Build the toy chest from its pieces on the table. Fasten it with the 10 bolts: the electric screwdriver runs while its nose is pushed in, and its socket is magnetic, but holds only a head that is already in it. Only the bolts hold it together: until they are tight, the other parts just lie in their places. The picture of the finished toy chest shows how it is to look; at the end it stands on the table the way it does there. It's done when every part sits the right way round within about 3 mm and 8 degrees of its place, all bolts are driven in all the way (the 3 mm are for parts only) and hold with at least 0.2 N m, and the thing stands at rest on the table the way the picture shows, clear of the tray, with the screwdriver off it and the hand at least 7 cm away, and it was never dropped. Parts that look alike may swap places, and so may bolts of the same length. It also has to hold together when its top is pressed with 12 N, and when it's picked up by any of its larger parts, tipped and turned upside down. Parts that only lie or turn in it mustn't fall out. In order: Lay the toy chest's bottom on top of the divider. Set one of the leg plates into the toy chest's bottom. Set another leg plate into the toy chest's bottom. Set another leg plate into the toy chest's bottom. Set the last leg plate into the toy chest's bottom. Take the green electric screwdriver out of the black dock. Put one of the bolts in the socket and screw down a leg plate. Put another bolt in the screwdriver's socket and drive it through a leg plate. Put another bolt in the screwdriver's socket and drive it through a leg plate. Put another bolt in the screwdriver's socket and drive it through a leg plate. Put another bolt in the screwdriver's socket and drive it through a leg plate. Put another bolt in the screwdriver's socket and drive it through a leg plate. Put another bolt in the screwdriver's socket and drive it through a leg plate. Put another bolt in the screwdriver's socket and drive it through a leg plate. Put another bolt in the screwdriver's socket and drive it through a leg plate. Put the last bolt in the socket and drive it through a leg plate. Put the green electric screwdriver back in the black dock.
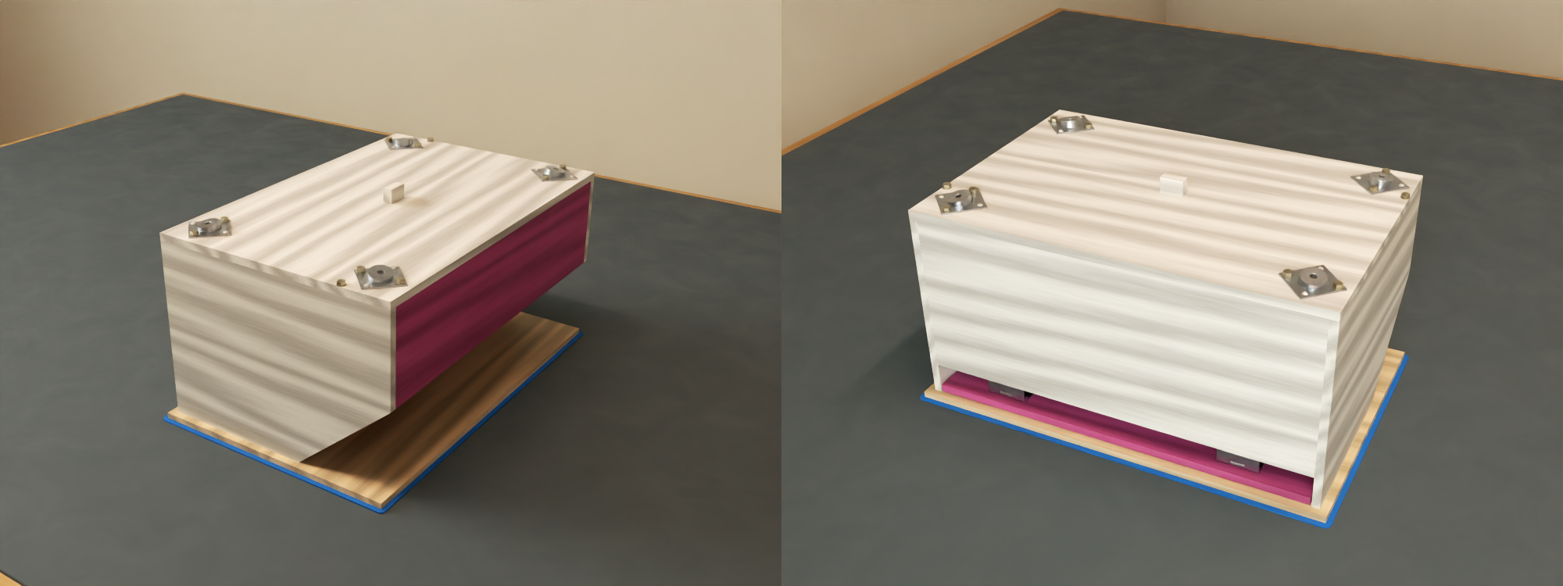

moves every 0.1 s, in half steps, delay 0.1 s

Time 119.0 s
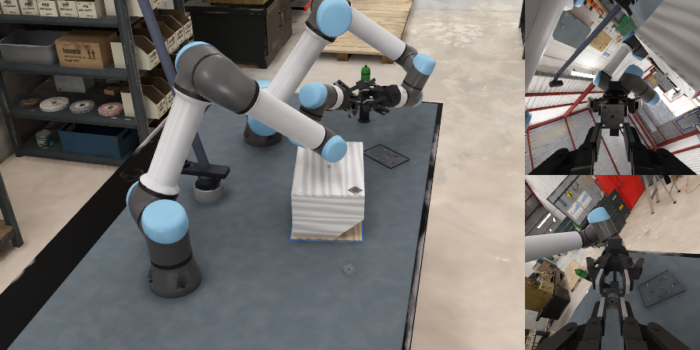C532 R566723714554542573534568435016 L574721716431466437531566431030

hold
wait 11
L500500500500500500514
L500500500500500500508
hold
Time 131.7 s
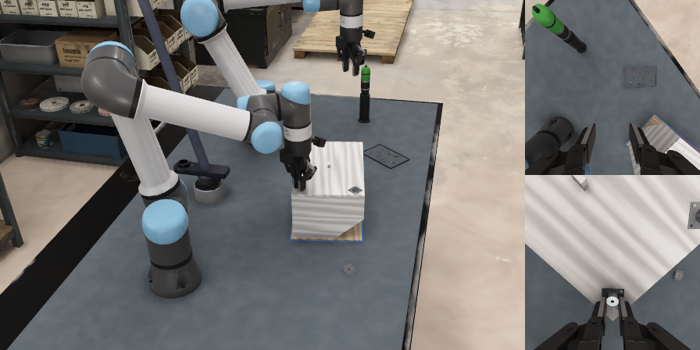C532 R514744622500600500561500421016 L566711749500600501554500416046

hold
R502504499
hold
R500502500
hold
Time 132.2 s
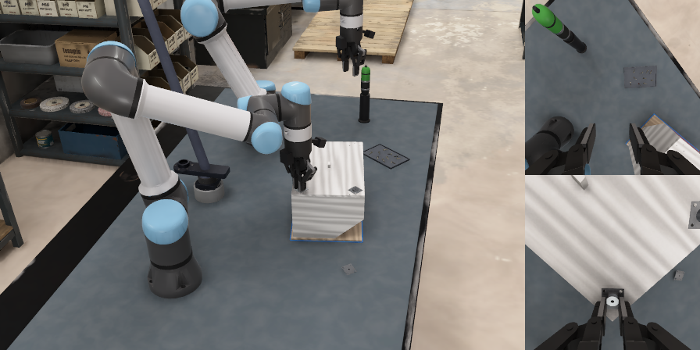C532 R515744622500600500561500421016 L566711749500600501554500416046

R498502501
hold
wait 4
R500502500500498500514
R500502500500498500508
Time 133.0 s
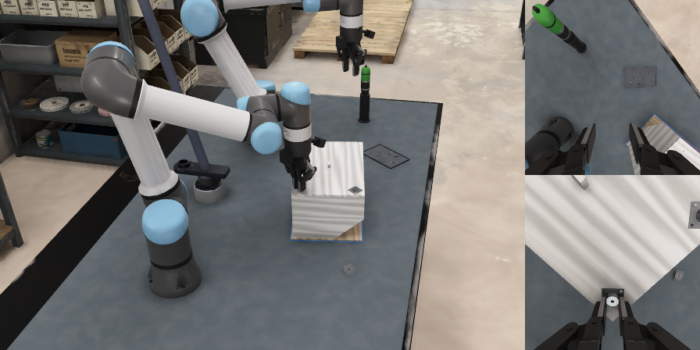C532 R514744622501600500561500421016 L566711749500600501554500416046

hold
hold
hold
hold
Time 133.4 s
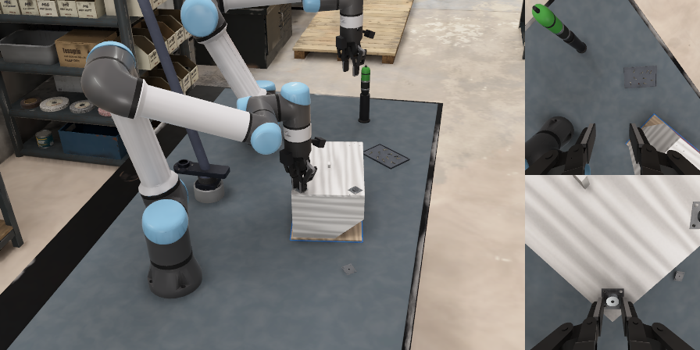C532 R514744622501600500562500421024 L566711749500600501554500416046

R500498500500500500507
R500478500
R500456500
R500454500
R500470500
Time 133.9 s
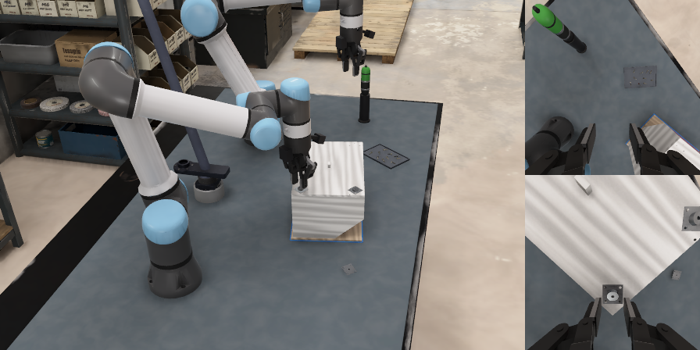C532 R514738622501600500562500421031 L566711749500600501554500416046

R502486499
R502496499501500502504
hold
hold
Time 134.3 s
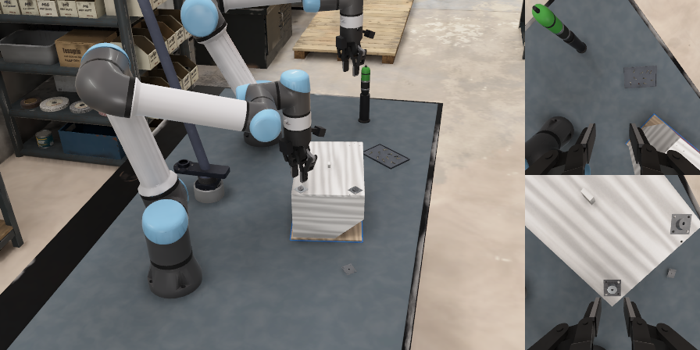C532 R515735622500600501562500421036 L566711749500600501554500416046

hold
R500500500500500500497
hold
hold
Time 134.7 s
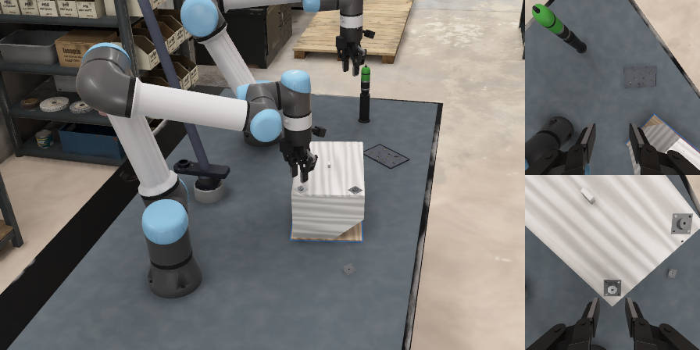C532 R515736622500600501562501421031 L566711749500600501554500416046

hold
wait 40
R501496497
R505490491500502500500
R513486481500504500504
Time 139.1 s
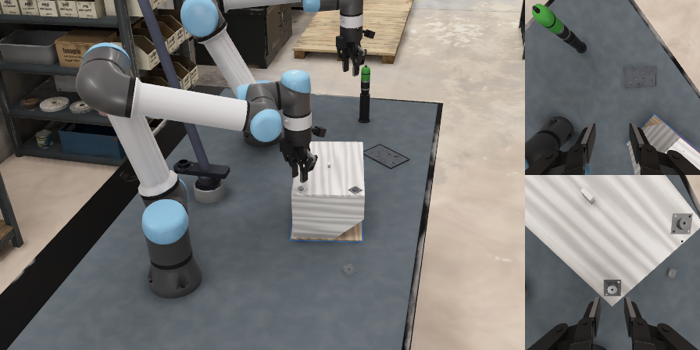C532 R515735622500600501562501421032 L566711749500600501554500416046

R526486466498508501500
R537496452498510501497
R546512439500514500500
R554530431500516500500
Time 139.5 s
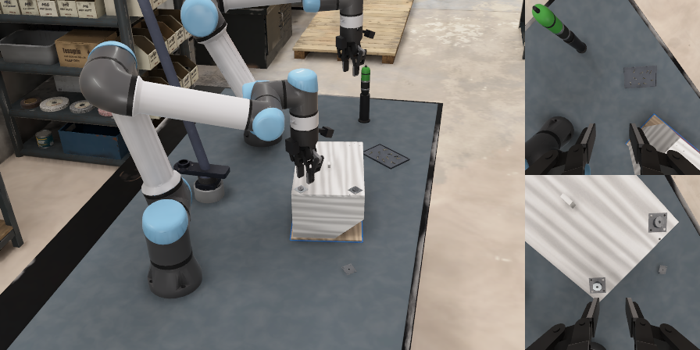C532 R521733613500600500557500418034 L566711749501600500554500416046

R557546427498518501500
R555556428497518499503
R553562429499518498500
R548566433499518498500
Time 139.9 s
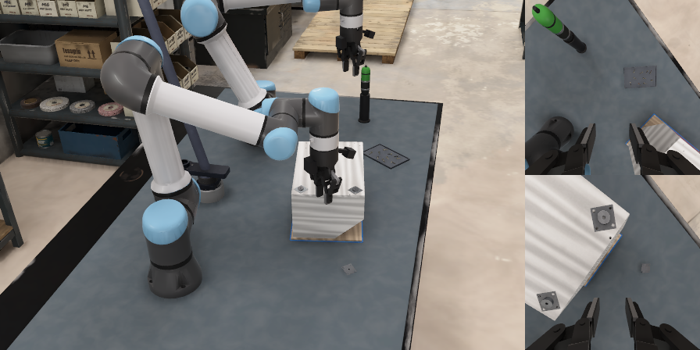C532 R533743598499600500545501411037 L566711749501600500554500416046

R546570437499516498500
R542574443497516499503
R536578455497514499500
R527572468498510496500
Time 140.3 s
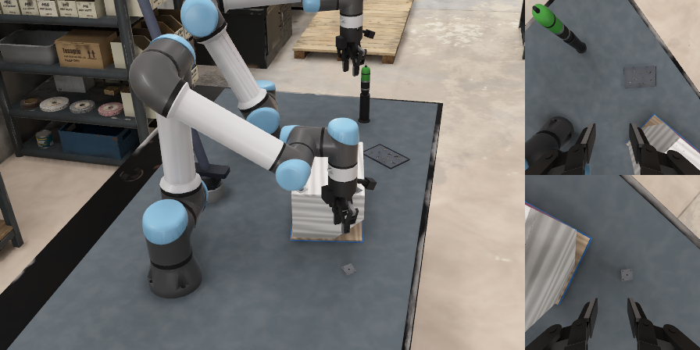C532 R543759584499600500534501406040 L566711749501600500554500416046

R517560479498508496500
R510544489
R503528497499502498500
R500514500
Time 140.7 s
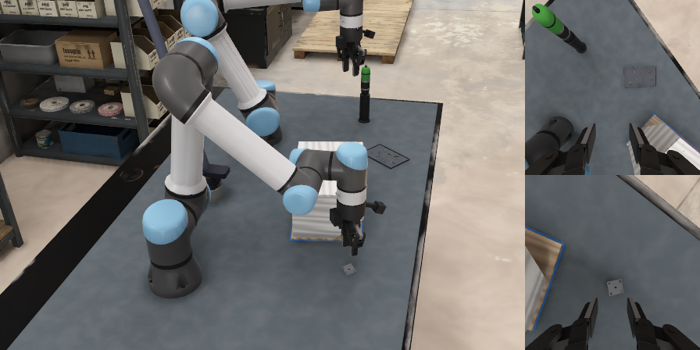C532 R546771580500600500529500404040 L567711749501600500554500416046

R500506500
hold
hold
hold
